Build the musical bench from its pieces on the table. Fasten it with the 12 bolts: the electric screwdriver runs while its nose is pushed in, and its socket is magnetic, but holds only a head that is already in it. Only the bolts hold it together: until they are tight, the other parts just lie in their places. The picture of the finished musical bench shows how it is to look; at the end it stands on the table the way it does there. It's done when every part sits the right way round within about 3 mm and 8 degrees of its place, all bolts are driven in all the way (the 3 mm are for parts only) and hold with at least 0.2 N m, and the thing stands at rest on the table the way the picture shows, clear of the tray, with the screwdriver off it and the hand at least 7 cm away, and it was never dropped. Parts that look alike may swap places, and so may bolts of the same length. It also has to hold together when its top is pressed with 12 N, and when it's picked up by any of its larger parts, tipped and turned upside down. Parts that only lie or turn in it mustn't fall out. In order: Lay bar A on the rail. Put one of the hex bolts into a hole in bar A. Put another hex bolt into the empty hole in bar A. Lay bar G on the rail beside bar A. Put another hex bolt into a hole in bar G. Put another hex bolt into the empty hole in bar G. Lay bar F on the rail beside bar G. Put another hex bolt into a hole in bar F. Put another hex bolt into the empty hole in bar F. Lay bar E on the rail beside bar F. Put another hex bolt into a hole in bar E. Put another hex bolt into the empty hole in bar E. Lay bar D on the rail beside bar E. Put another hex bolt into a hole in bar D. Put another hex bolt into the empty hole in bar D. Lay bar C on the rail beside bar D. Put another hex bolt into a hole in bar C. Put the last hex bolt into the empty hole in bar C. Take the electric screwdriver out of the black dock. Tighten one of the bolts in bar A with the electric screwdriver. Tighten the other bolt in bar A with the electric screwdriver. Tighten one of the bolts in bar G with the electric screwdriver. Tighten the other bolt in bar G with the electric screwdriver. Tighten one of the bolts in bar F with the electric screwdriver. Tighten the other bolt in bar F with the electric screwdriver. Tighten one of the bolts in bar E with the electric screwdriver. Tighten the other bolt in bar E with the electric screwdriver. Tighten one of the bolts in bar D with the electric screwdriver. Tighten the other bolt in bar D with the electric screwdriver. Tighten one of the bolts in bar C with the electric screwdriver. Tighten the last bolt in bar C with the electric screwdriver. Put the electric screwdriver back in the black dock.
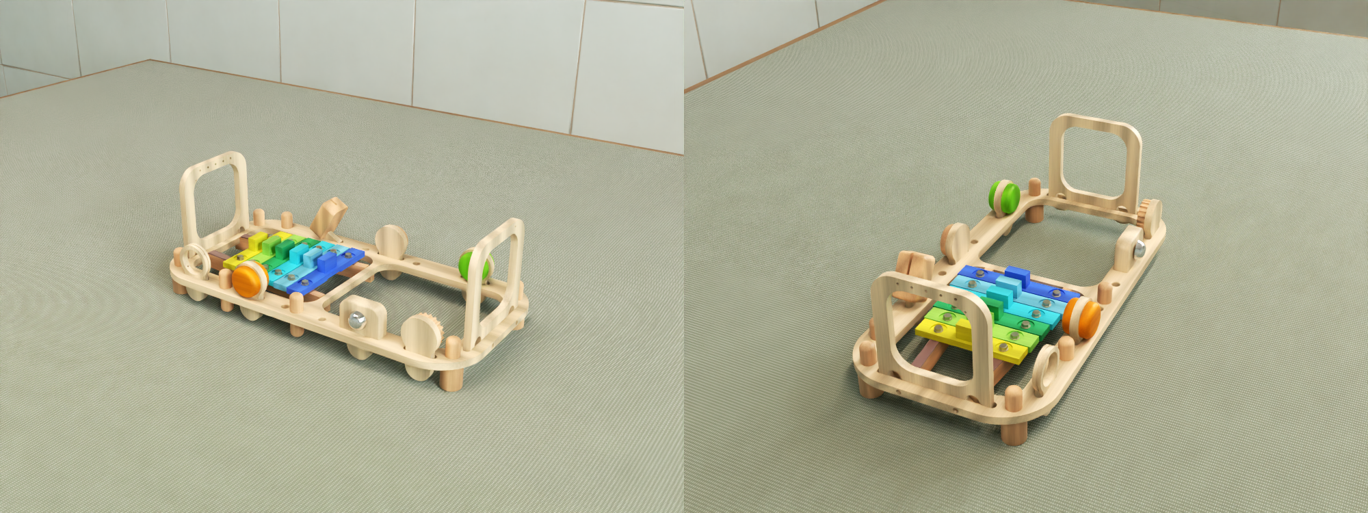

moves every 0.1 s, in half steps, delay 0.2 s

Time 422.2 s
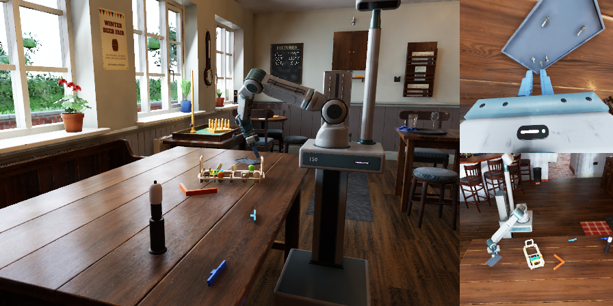C510 R543598740539592498507499600014e531495670

R493508497497502463500e476610484
R494508500497500464500e486604492
R496506500498500467500e495594502
R496506499498502471500e500578506
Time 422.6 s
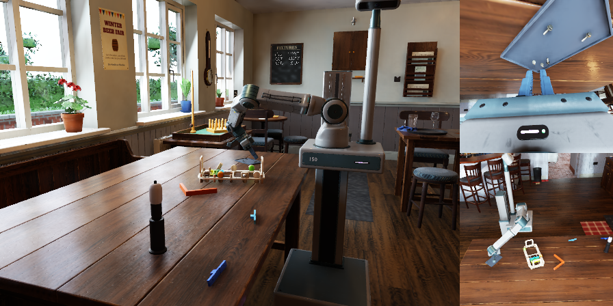C510 R541600740562578496508499600014e525517666

R499506497498502478500
R498500499498500484500
R500502500499500491500
R501508498500500496500
